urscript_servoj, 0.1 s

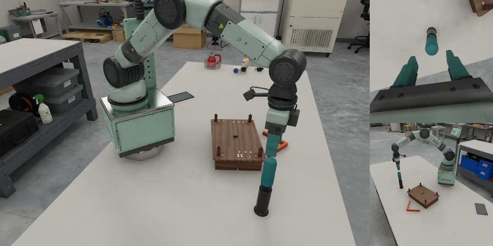R joints -21 44 9 74 -7 61 -4, 529 230 275, 2 1 -100, -57 82 0, 60. Camera 920 -245 697, -76 39 -52, 46 89 -2
servoj([-0.3653, 0.7765, 0.1603, 1.2873, -0.1296, 1.0715, -0.0630])
rq_move(91)

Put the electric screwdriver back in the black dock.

servoj([-0.3211, 0.7815, 0.2344, 1.2858, -0.1823, 1.0789, -0.3358])
